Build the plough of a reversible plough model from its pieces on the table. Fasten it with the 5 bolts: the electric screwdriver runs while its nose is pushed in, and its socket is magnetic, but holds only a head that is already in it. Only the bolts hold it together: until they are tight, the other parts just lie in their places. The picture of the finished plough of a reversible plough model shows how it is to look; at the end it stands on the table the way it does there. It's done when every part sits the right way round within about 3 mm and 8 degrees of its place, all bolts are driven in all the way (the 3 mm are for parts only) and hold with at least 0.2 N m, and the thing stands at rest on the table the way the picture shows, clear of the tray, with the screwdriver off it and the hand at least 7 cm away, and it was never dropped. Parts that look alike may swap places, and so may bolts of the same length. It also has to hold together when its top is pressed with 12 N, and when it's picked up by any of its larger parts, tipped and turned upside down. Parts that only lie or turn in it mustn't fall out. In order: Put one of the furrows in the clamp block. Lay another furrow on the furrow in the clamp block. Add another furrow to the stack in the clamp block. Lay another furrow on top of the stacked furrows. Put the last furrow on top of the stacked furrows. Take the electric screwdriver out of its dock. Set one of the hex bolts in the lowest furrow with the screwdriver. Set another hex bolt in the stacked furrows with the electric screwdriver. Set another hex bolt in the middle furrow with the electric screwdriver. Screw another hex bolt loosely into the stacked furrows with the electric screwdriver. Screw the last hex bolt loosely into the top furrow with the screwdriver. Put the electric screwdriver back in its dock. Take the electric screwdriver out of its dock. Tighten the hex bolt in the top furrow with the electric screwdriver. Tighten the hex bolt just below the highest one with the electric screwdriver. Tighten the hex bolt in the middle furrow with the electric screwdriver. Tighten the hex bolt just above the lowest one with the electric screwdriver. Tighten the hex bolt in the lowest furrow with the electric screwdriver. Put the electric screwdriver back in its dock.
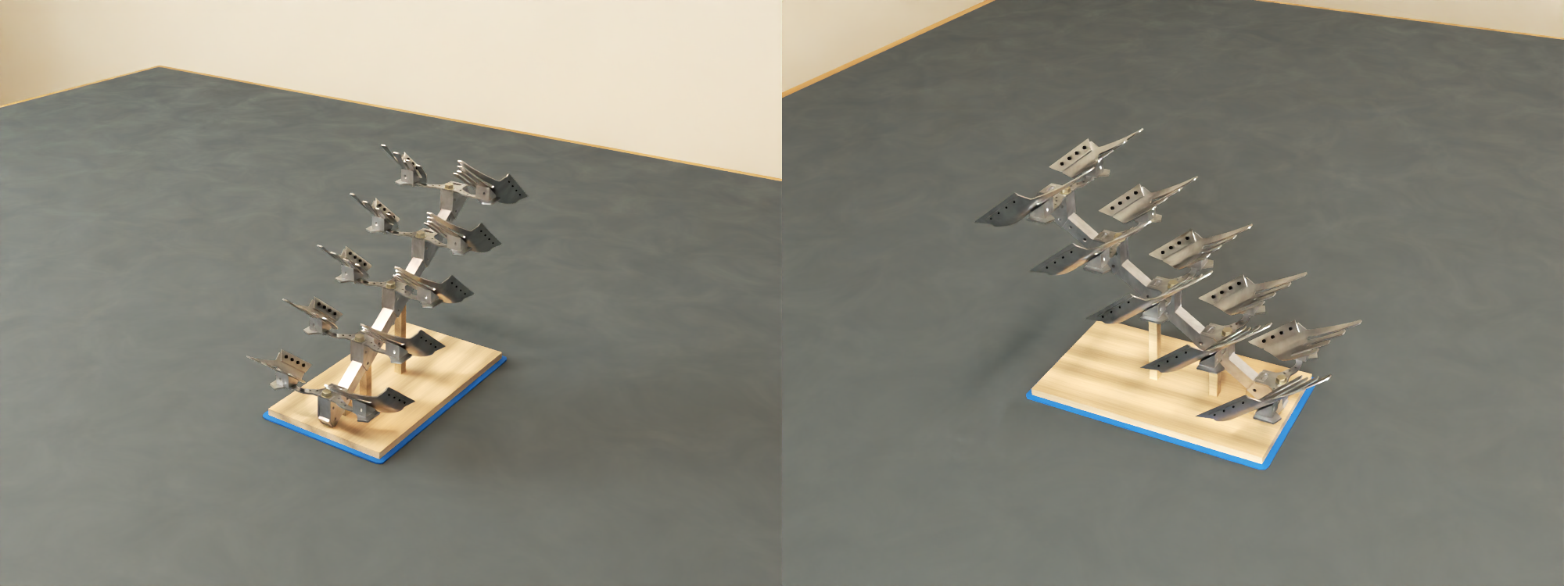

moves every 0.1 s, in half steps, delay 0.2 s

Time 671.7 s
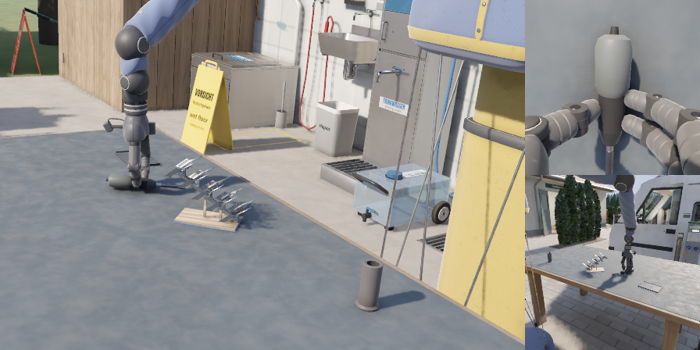C519 R433657681505600500497500600023t500476677i515521677m485521677e484501745

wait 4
R502498499
R502500499
R504502500
R504502500
R504504500
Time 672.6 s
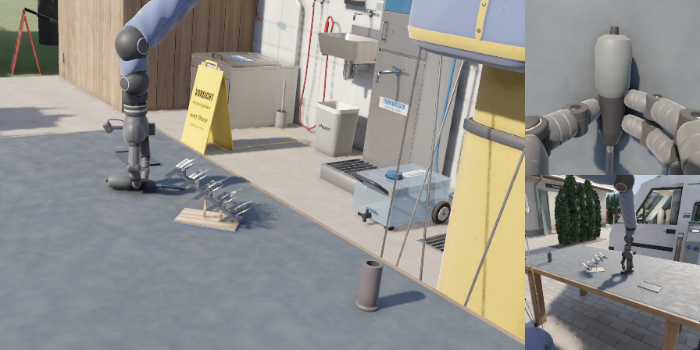C519 R432658681505600500497500600023t500476677i515521677m485521677e484501745

R503494501
R503490501
hold
hold
hold
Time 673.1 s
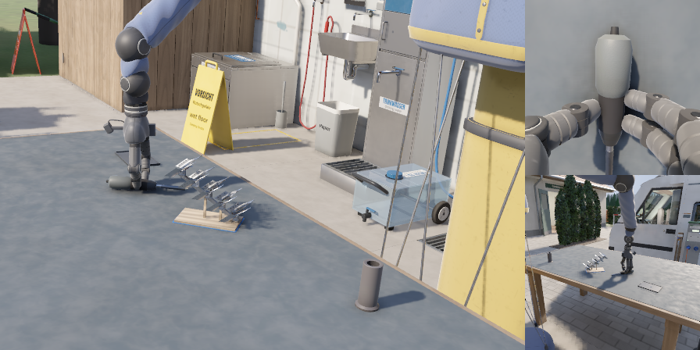C519 R433658681505600500497500600023t500476676i515521677m485521677e484501745

hold
hold
R502496499t500518493i500485495m500488496
R502496499t500508497i500493498m500494498
Rt500499500i500501500m500501500
Rt500498500i500502500m500502500
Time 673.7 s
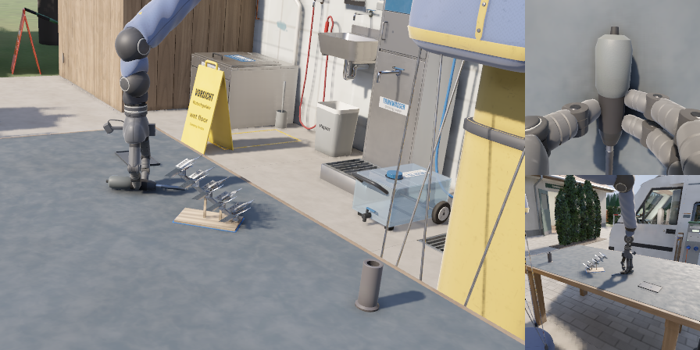C519 R433658681505600500497500600024t500476677i515522678m485522678e484501745

Rt500497500i500503500m500503500
Rt500497500i500503500m500504500
Rt500491500i500509500m500510500
Rt500488500i500513500m500514500
hold
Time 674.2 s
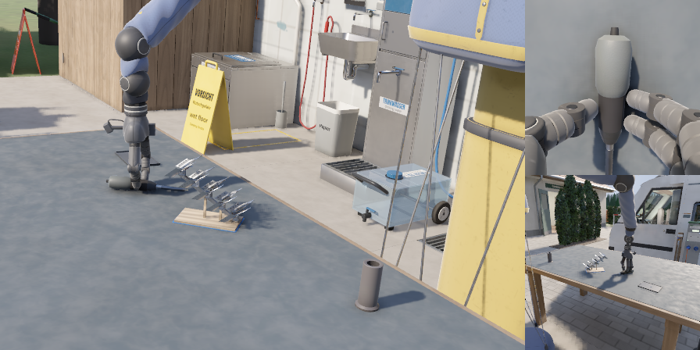C519 R433657681505600500497500600034t500470677i515527678m485527678e484501745

Ri500507500
Rt500498500
hold
hold
hold
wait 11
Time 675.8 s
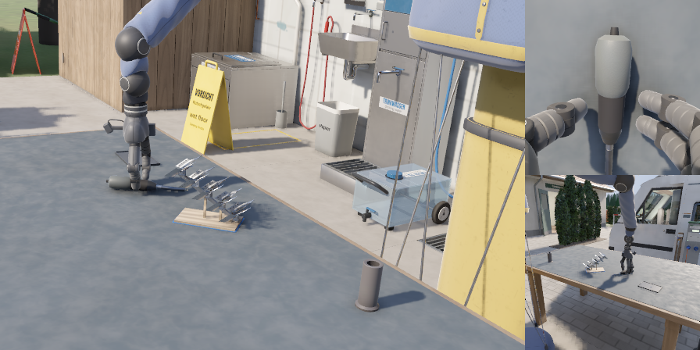C519 R433658681505600500497500600055t500460677i515538678m485538678e484501745

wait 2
R504498500
R506504499502498499500
R508508498
R508510498502498499500
R506508499502498499500
hold
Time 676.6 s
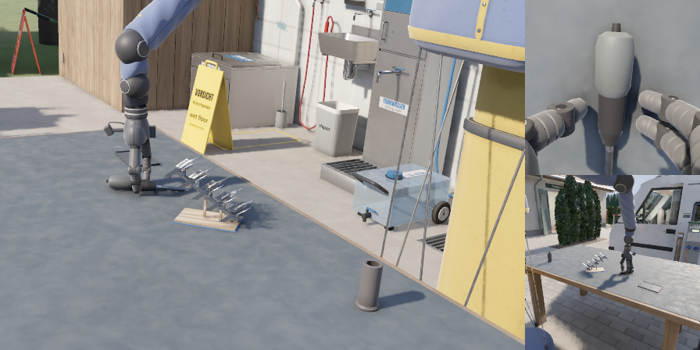C519 R433660681506600501495499600055t500460677i515538678m485538678e483502743

hold
Rt500504500i500497500m500497500
Rt500505500i500495500m500496500
R503496498t500505500m500496500
Rt500505500i500495500m500496500
Rt500505500i500495500m500496500
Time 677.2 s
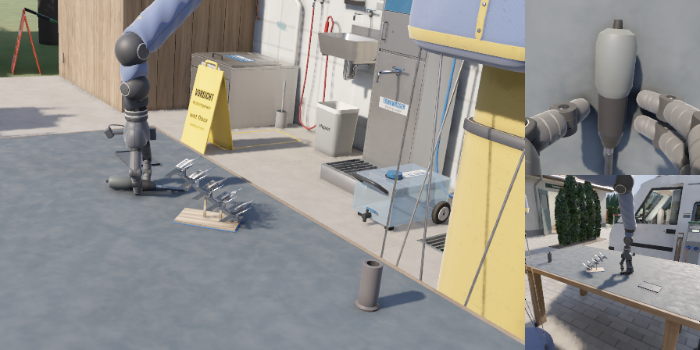C519 R434660681506600501495499600047t500465677i515534678m485535678e483503743

Rt500505500i500495500m500496500
Rt500505500i500495500m500496500
Rt500505500i500496500m500496500
Rt500505500i500496500m500496500
Rt500505500i500496500m500496500
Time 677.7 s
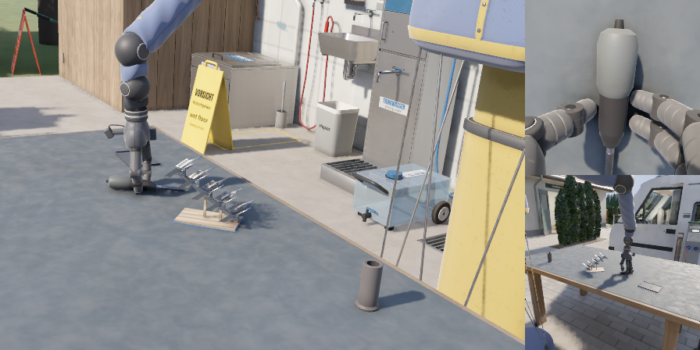C519 R434660681506600501495499600033t500472677i515527678m485529678e483503743

Rt500501500i500496500m500496500
Ri500501500m500496500
Rt500502500i500499500m500501501
Rt500509497i500494498m500496499
Rt500517494i500488497m500490497
Rt500523490i500483494m500484494
R503496501t500521491i500483494
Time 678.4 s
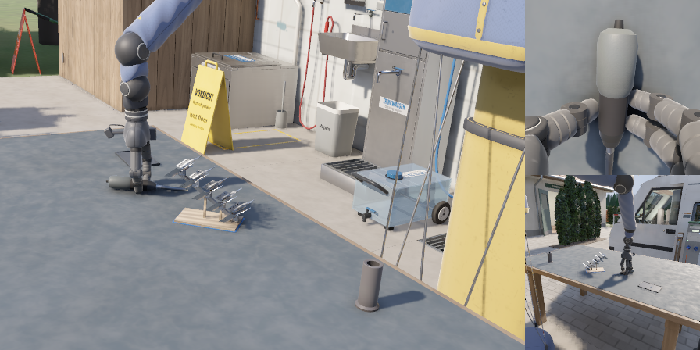C519 R434660681506600501495499600026t500476676i515525678m485525678e483503742

Ri500482494m500484495
hold
hold
R503490501
R503478501
R502466499i500483494
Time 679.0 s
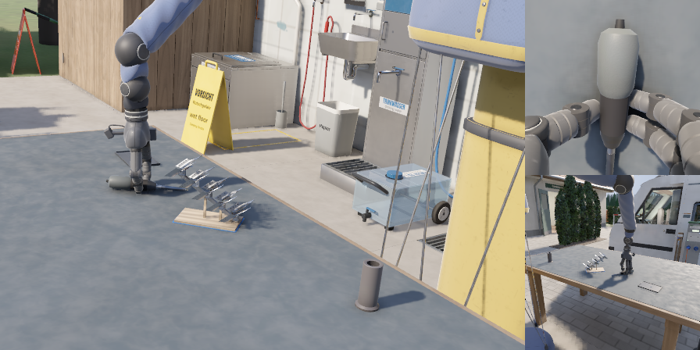C519 R434660681506600502495499600025t500477676i515524678m485525678e483503743

R503462498
R503468498
R502480499t500520492
hold
hold
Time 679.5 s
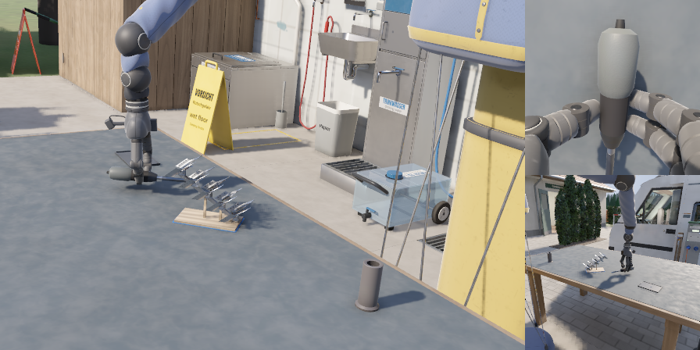C519 R434654681506600501495499600025t500477676i515525678m485525678e484499746

hold
hold
R504494500500500500500
Rm500484494
hold
R502494499
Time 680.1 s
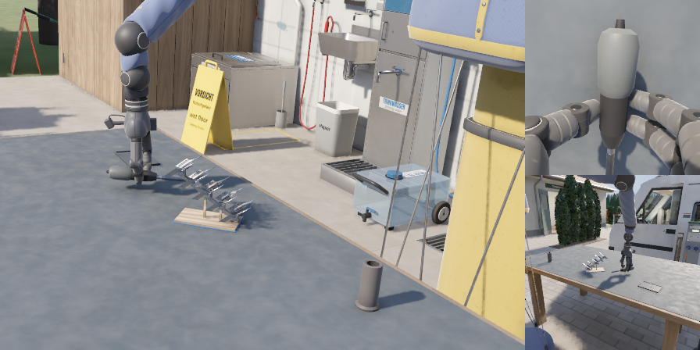C519 R434654681507600501495499600025t500477676i515525678m485525678e484499746

hold
Rm500484495
hold
hold
hold
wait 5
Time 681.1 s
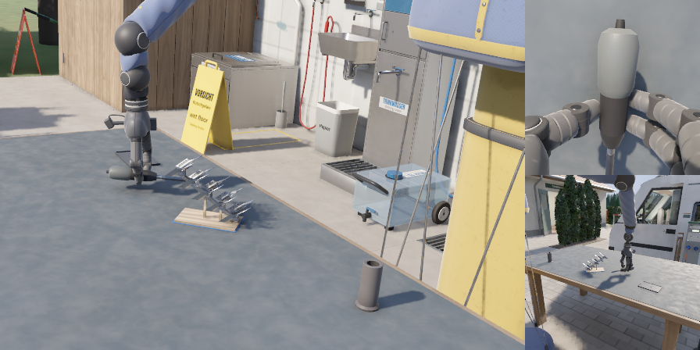C519 R434654681507600501495499600025t500477676i515525678m485525678e484499745

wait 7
Rm500484494
hold
hold
hold
hold
hold
hold
Rt500520493
hold
hold
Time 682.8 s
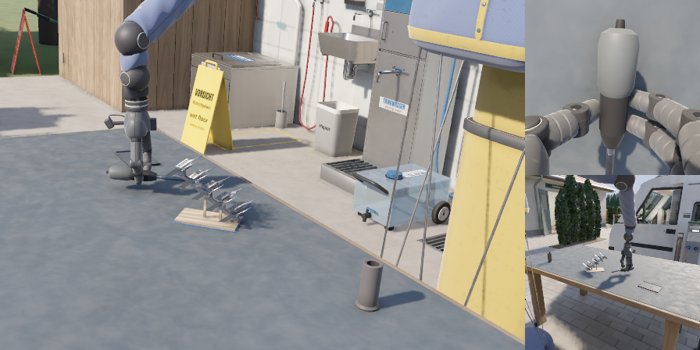C519 R434654681507600501495499600025t500477676i515524678m485525677e484499745

hold
hold
hold
hold
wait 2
Rt500521492
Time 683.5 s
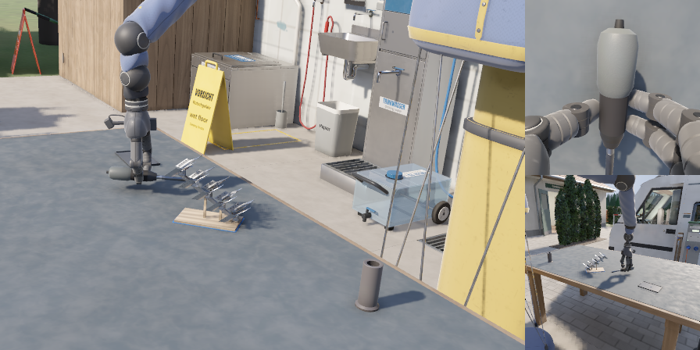C519 R434654681507600501495499600025t500477677i515524678m485524677e484499745

hold
hold
hold
hold
hold
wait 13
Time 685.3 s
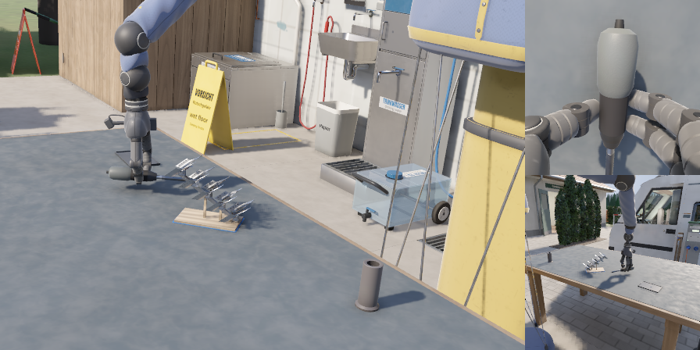C519 R434654681507600501495499600025t500477677i515524678m485524677e484499745

hold
hold
hold
hold
hold
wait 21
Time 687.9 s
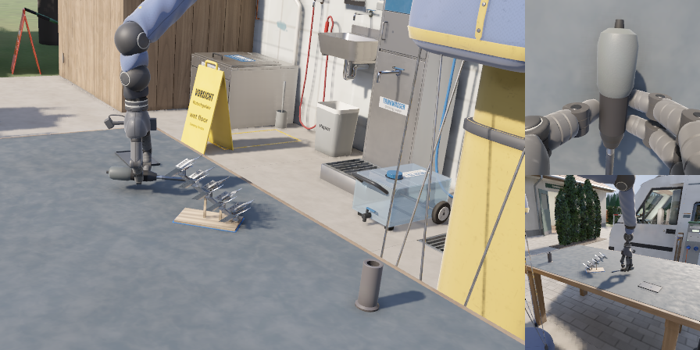C519 R434654681507600501495499600025t500477677i515524678m485524677e484499745

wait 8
Re492494486
Re485482479
Re483476475
Re484476474
Re483476473
Re482476471
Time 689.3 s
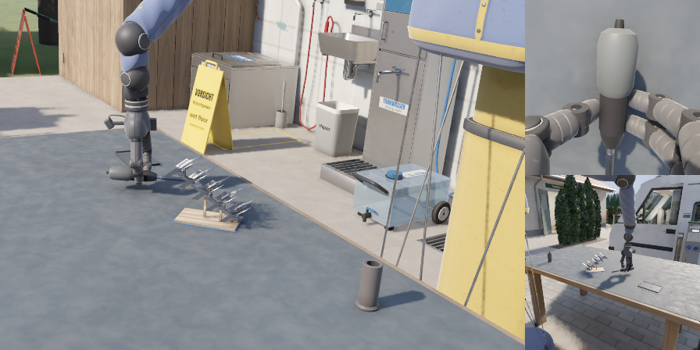C519 R434654681507600501495499600025t500477677i515524678m485524677e481494742

Re484476470
Rm500485495e483476468
Re484476465
Re484478465
Re485478464
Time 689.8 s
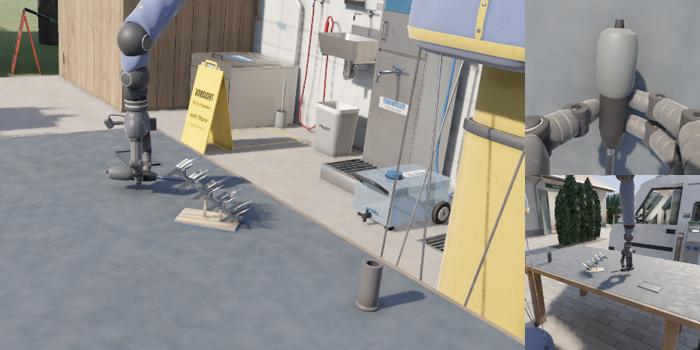C519 R434654681507600501495499600025t500477677i515524678m485524677e476485735

Re484478463
Re489486470
hold
hold
hold
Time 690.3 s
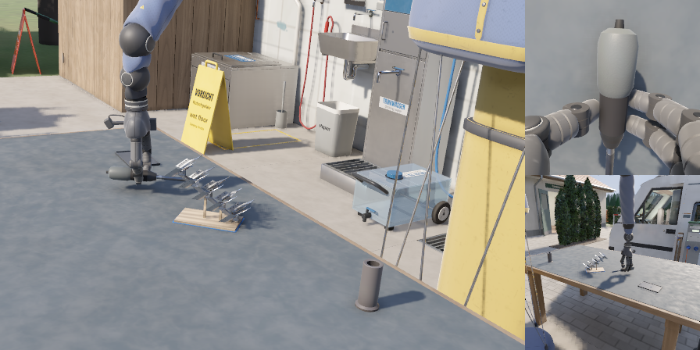C519 R434654681507600501495499600025t500477677i515524678m485524677e474479729

hold
hold
hold
hold
hold
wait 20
